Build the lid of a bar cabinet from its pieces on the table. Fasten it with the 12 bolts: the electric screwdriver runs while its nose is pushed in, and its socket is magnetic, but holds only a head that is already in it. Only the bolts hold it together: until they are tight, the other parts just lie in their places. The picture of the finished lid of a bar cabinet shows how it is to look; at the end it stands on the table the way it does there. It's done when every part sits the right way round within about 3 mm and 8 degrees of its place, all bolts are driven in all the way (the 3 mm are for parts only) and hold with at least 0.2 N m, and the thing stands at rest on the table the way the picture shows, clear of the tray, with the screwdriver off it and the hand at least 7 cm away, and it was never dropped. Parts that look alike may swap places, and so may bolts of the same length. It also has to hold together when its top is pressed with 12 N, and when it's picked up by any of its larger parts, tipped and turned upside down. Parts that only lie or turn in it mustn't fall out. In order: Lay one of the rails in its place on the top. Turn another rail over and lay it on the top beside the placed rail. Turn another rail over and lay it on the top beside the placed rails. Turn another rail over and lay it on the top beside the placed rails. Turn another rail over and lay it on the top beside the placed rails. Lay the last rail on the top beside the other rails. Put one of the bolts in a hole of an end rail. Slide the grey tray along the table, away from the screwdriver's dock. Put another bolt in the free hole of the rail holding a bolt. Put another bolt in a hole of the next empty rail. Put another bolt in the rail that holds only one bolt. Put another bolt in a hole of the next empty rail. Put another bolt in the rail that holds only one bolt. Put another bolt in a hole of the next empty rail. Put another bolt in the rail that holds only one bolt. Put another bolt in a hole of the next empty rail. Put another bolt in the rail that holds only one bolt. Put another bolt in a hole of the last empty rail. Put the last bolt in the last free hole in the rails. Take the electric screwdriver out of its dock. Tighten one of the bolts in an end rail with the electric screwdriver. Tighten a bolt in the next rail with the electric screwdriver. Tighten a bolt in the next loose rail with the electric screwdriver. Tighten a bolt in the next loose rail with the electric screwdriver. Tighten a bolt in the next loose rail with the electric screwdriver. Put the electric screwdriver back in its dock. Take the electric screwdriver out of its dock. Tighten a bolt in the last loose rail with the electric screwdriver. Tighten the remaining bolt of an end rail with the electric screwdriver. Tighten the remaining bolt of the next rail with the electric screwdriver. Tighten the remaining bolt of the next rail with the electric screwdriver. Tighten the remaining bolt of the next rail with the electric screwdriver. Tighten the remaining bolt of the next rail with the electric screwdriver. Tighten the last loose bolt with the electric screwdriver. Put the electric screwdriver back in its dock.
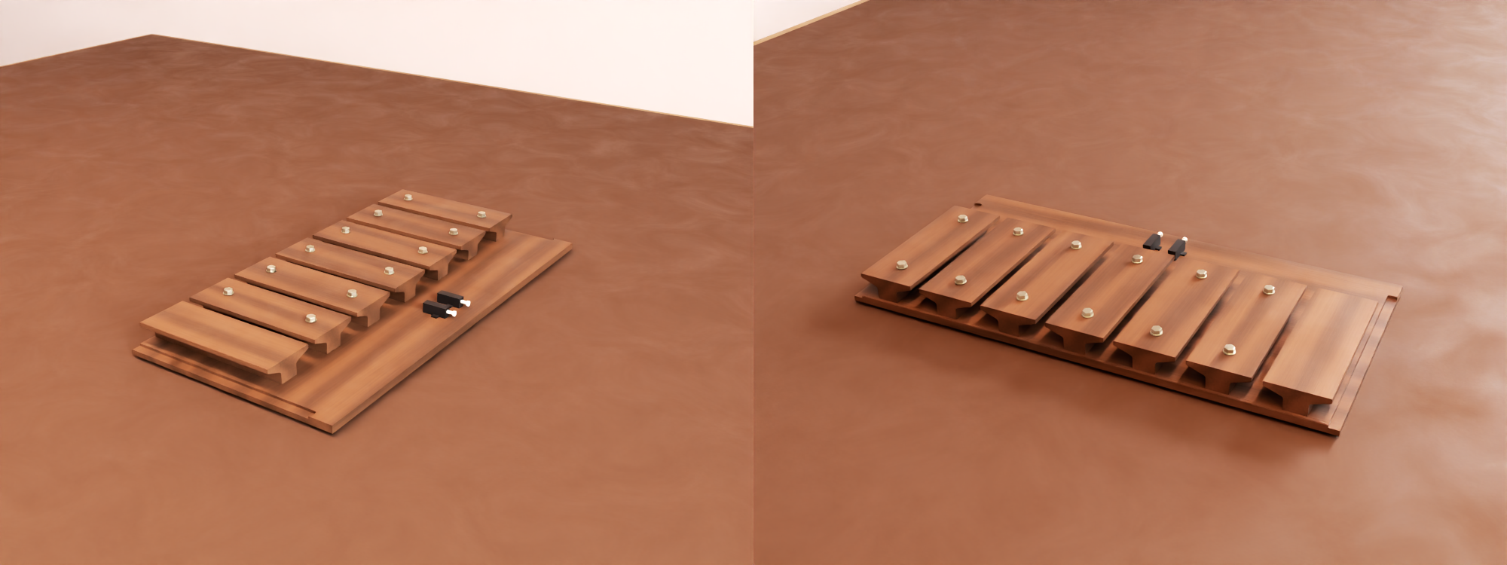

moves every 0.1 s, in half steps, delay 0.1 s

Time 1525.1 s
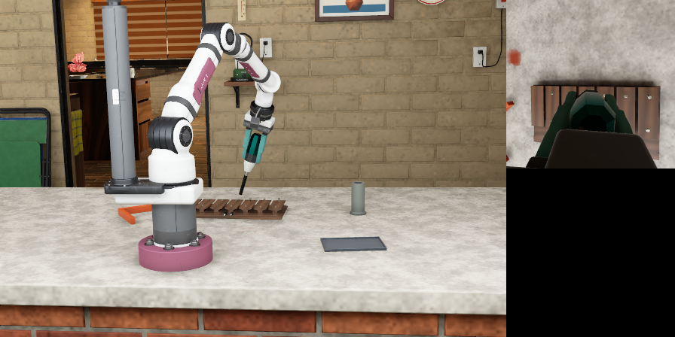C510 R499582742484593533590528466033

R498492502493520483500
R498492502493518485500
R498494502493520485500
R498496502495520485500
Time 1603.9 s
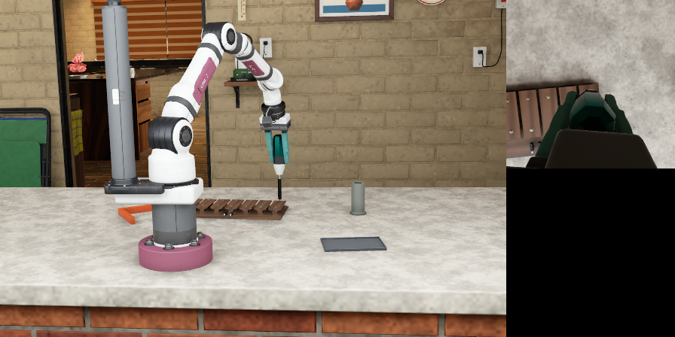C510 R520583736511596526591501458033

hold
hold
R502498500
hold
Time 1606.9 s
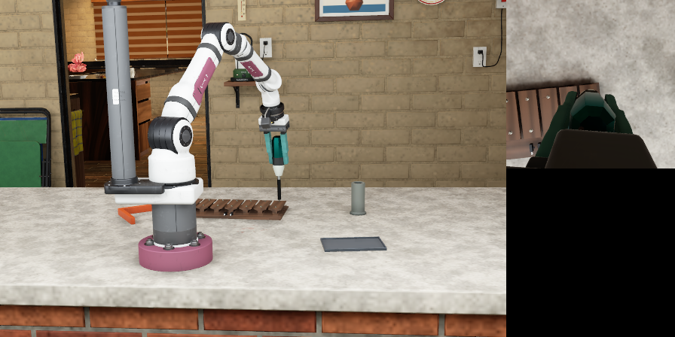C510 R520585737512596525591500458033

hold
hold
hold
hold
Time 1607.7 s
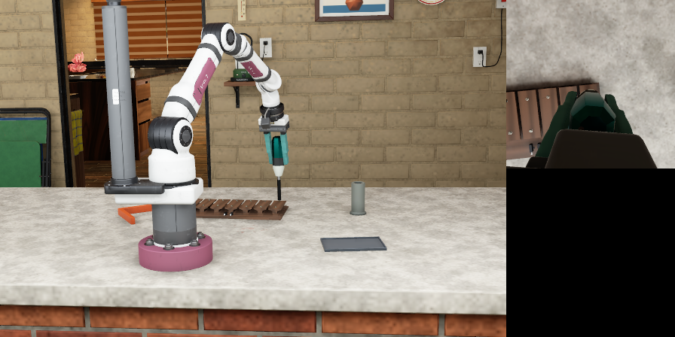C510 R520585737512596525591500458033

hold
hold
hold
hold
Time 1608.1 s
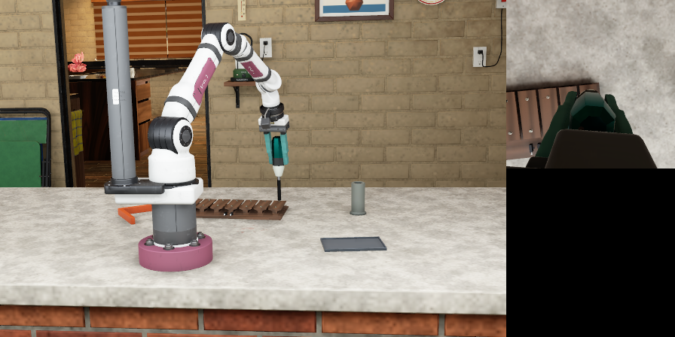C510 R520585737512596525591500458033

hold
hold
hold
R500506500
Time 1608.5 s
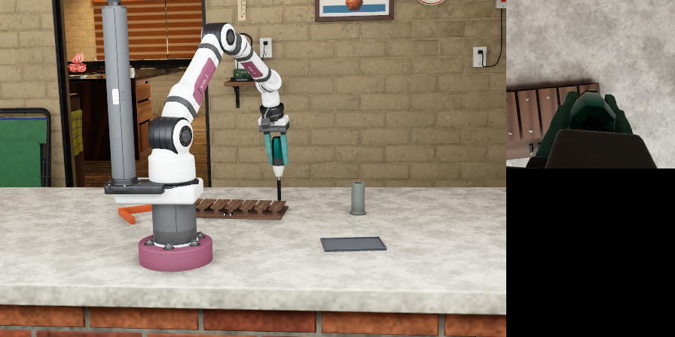C510 R520585737512596525591500458033

hold
R500506500
hold
R500508500
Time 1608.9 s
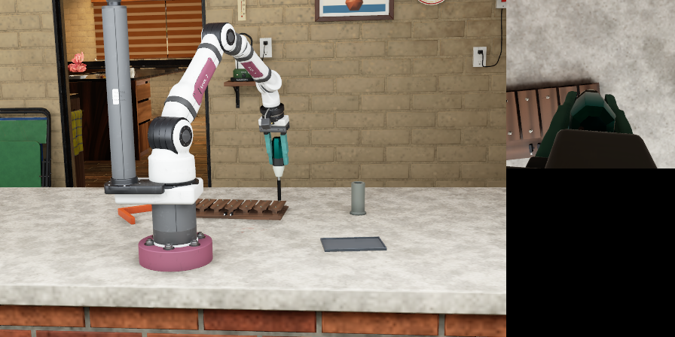C510 R520585737511596525591500458033

hold
R500506498
hold
hold
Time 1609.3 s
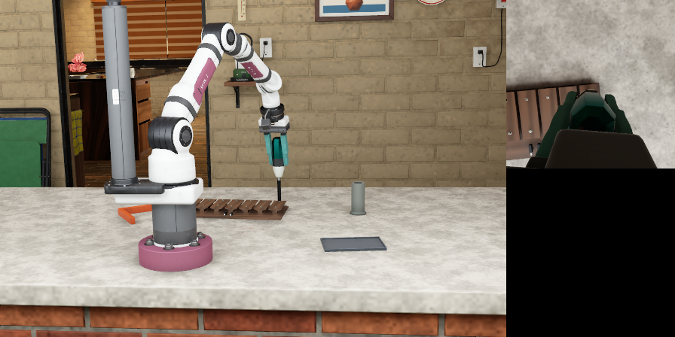C510 R520585736511596526591501458033

hold
hold
R500506500
hold
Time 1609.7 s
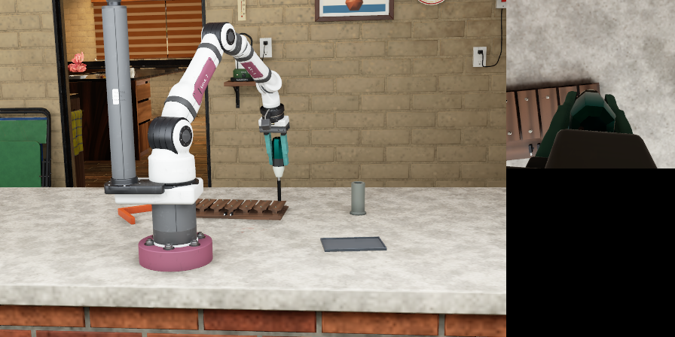C510 R520585736511596526591501458033

hold
hold
hold
hold
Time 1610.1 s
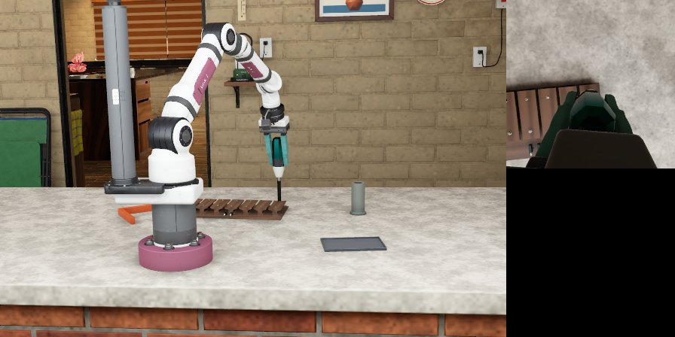C510 R520585736511596526591501458033

hold
hold
hold
hold
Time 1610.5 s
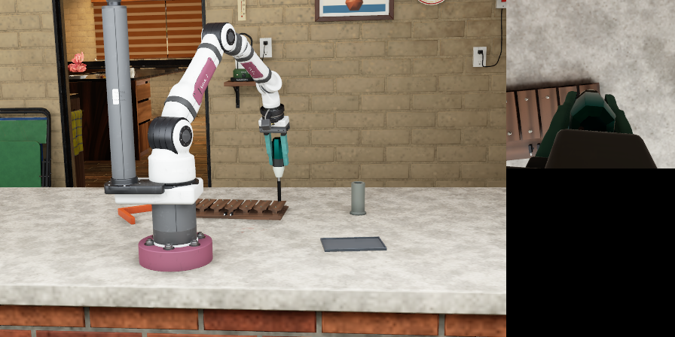C510 R520585736511596526591501458033

hold
hold
hold
hold
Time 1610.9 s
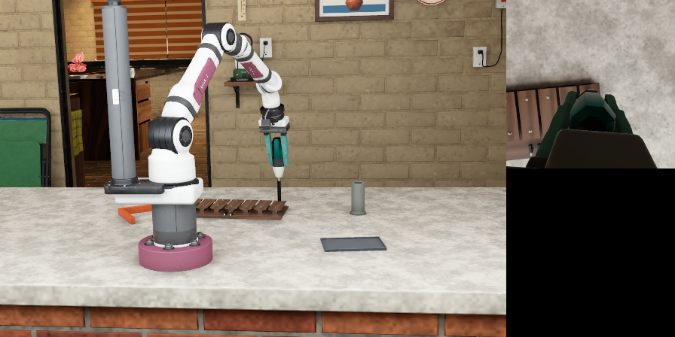C510 R520585736511596526591501458033

hold
hold
R498508500
hold
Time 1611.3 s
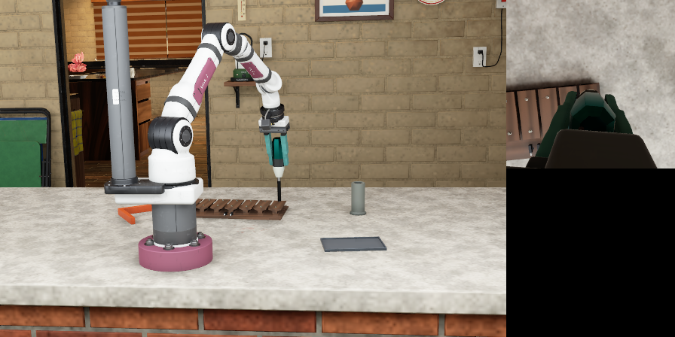C510 R520585736511596526591501458033

R498508500500500498500
hold
R498508498502500498500
R496508499501500496500
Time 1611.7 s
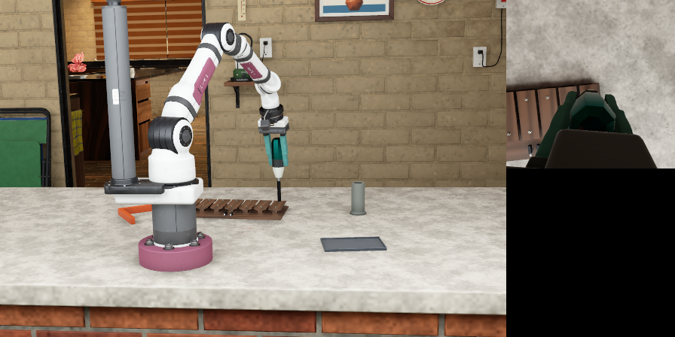C510 R519586736512596526591500458033

R496506499
R498506498502500498500
R498508498502500498500
R496508499
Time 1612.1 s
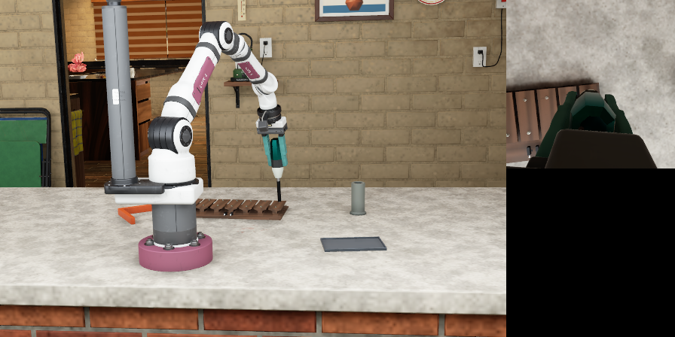C510 R519586736514595527591498458033

R496508499500500498500
R496508499502500498500
hold
R498508500500500500500
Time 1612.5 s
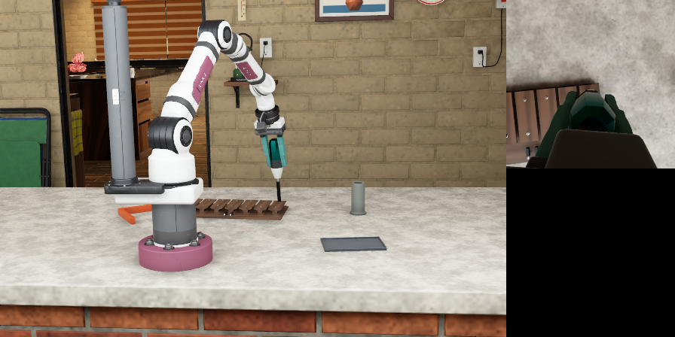C510 R518586736517595527591496458033

R500508500
R500508500500500500500
R500508500500502500500
hold
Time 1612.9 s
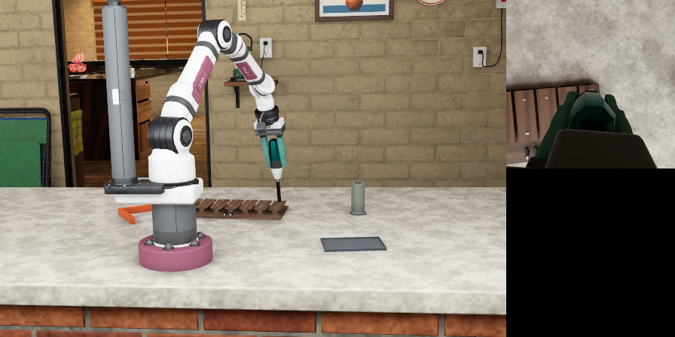C510 R518586736517595528591496459033

R500510500
hold
R498512500
hold
R498514500
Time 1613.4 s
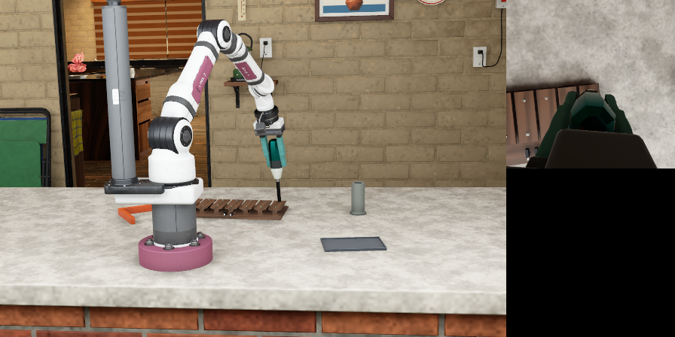C510 R518586736518595527591495458033

hold
hold
hold
hold
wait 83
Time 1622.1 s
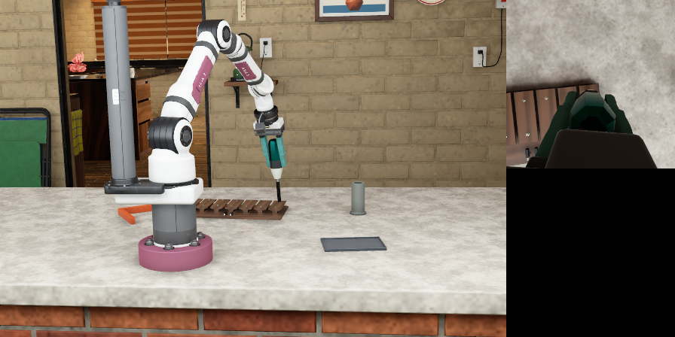C510 R518586736518595527591495458033

hold
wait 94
R500512500
R500506502
R502500502
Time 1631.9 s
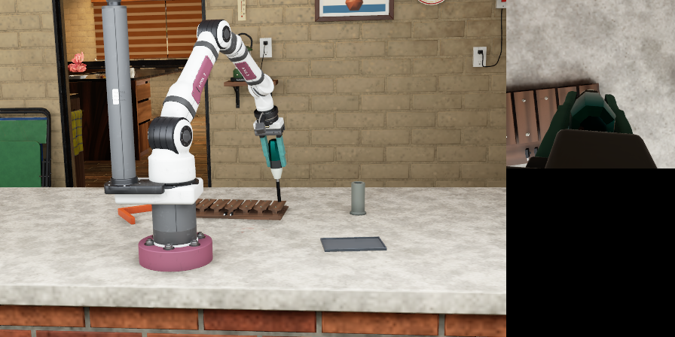C510 R518586736517595527591496458033

R504496501500500502500
R508496500501500506500
R514500499502500510500
R520500498503500514500
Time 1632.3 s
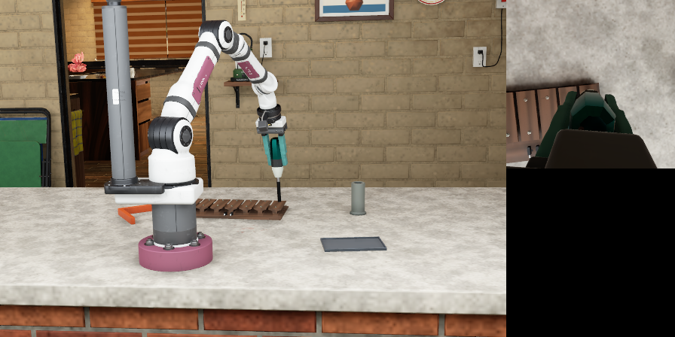C510 R520585736512595527591501458033

R526502497503500518500
R528502497502500522500
R528502497502500522500
R527502495504502520500
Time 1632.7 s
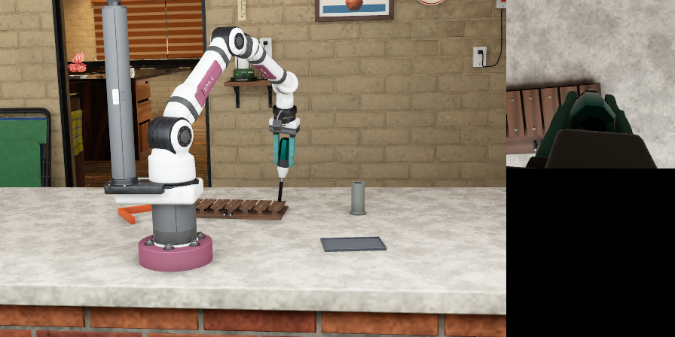C510 R524586735495595530589518459033

R527504495504500520500
R526506497504500522500
R524508497504500522500
R520504496503500518500
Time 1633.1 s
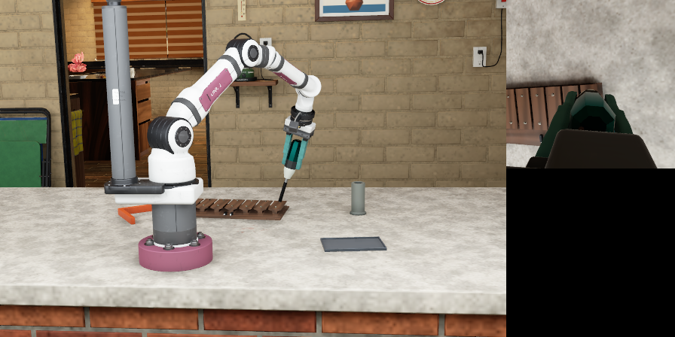C510 R529587734478592532585534460033

R512500498502502510500
R506488499501502504500
R504472499
R508452498500502498500
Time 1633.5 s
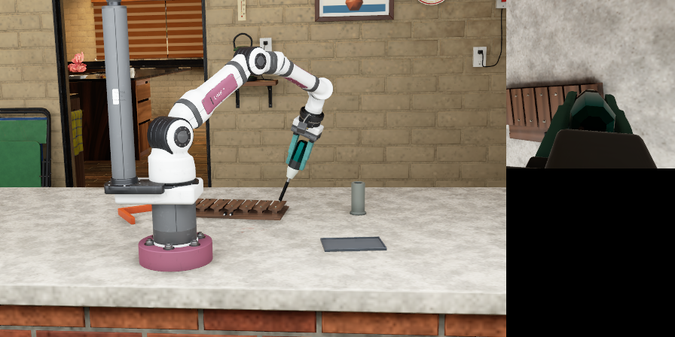C510 R531585734474590534583539459033

R522432496497506494500
R539422490495512493500
R560426482493518487500
R573438477493524483500
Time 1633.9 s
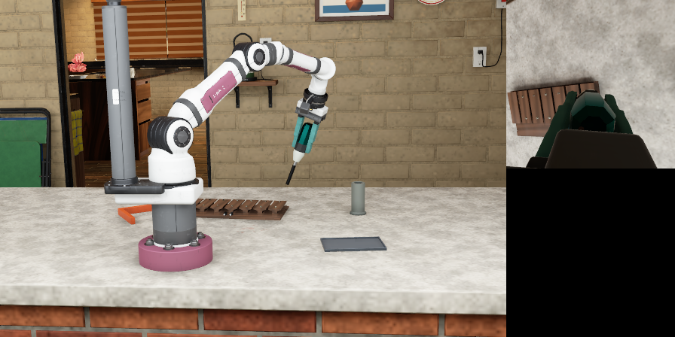C510 R539571731482593532581533451033

R582450472492526479500
R586464471489528478500
R588472468489530478500
R590482468490530480500
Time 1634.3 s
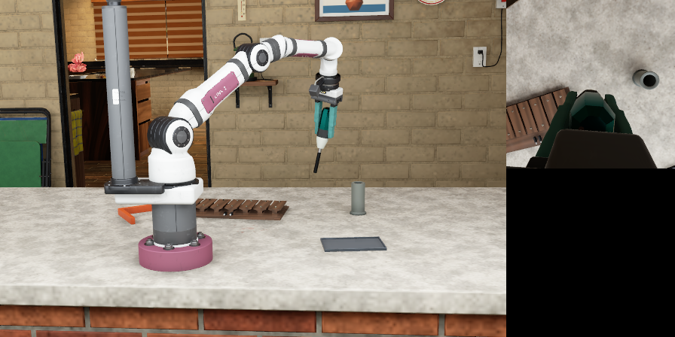C510 R556562725502596526573517434033

R594492469492528479500
R588504472492526479500
R569516478493520483500
R548520484495514487500
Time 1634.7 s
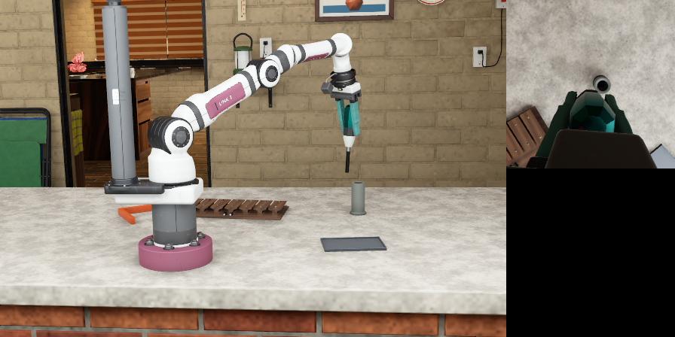C510 R573563718518596519561504421033

R525518491
R507514496500502498500
R500516500
R500520500
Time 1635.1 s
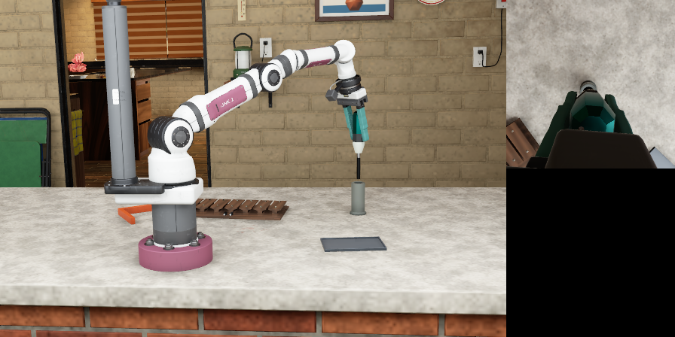C510 R576567717522596517559501419033

R500530502
R500540502
R498550502
R498556500
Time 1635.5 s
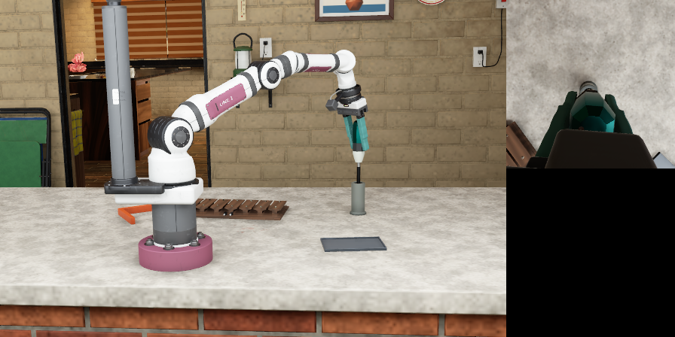C510 R576574717522596517559501419033

R498556500
R498550500
R498538500
R498526500
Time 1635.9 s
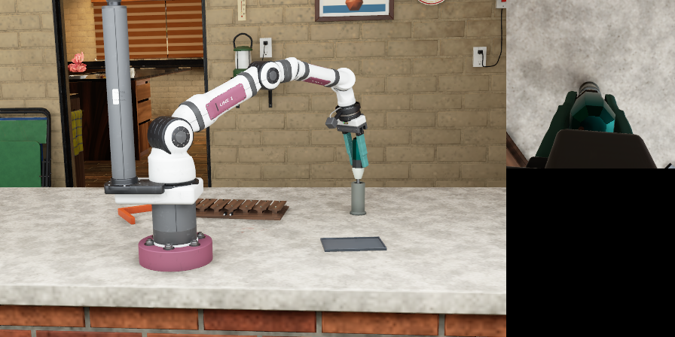C510 R576586718522596517559501419033

R498516500
R500508498
R500506498
R500504500
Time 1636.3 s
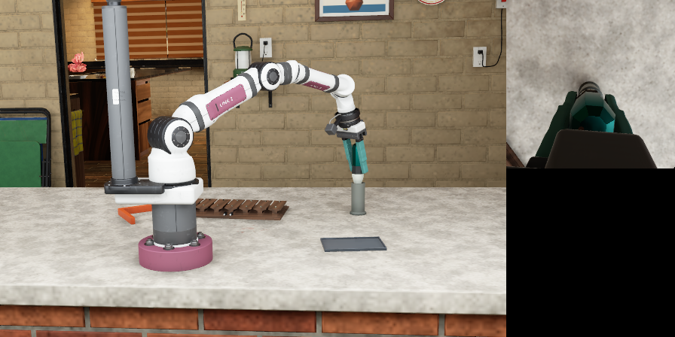C510 R576589717522596517559501419033

R500502500
hold
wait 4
R498500500500500500529
hold
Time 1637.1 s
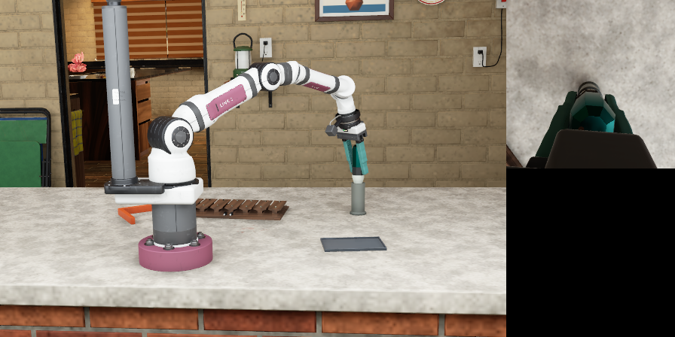C510 R576590717522596517559500419033

hold
hold
hold
hold
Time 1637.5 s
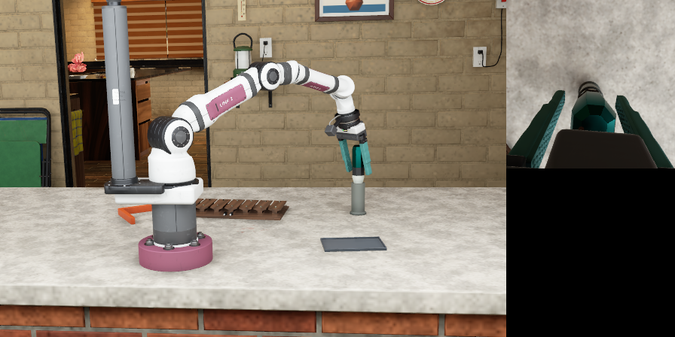C510 R575589717522596517559501419062

R500498500
R500492498
R495478495
R490462492
R486448493
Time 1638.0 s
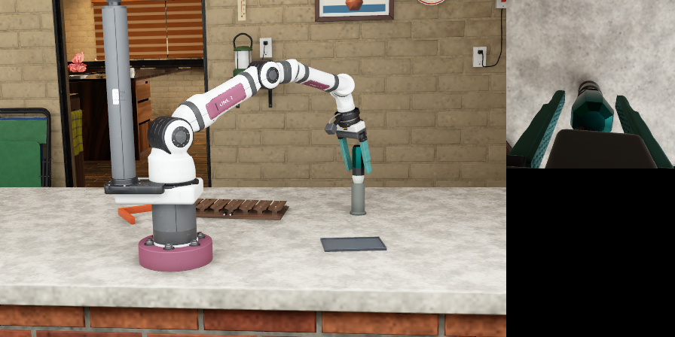C510 R575586717522596517559501419062

R485440495
R484440493
R487446488
R491458487
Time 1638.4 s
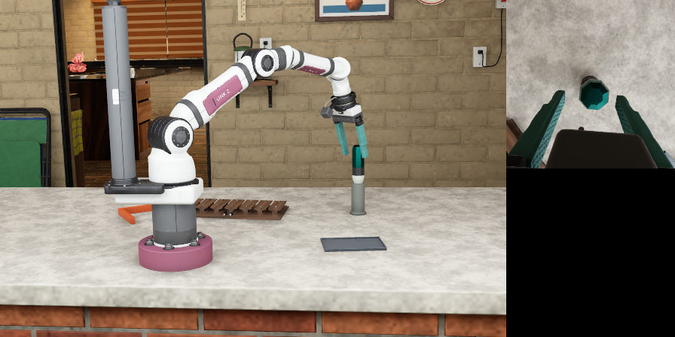C510 R572574715522596517559501419062

R492470491
R495482495
hold
hold
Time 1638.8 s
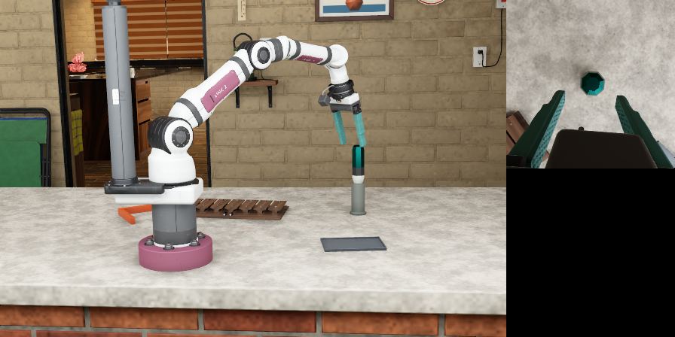C510 R570568714522596517559501419062

hold
R500500500
hold
hold
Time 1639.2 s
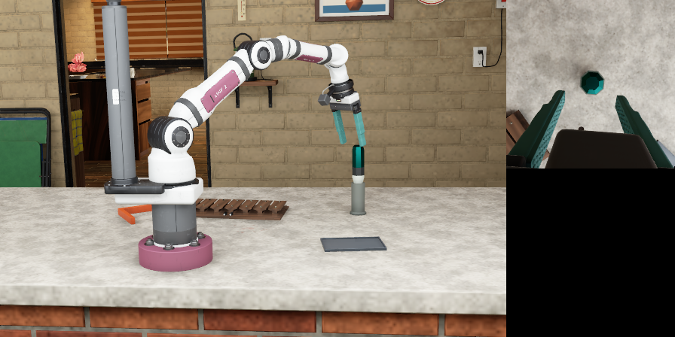C510 R570568714522596517559501419062

hold
hold
hold
hold
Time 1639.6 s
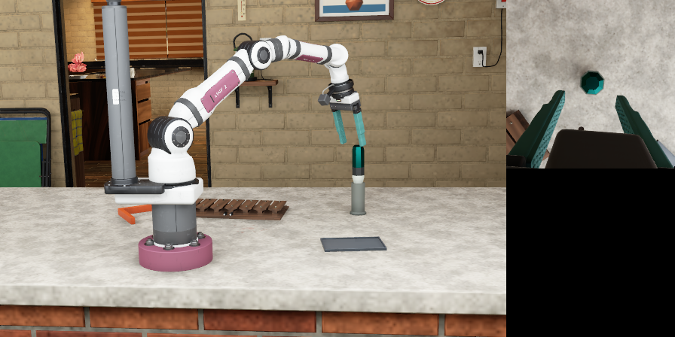C510 R570568714522596517559501419062

done
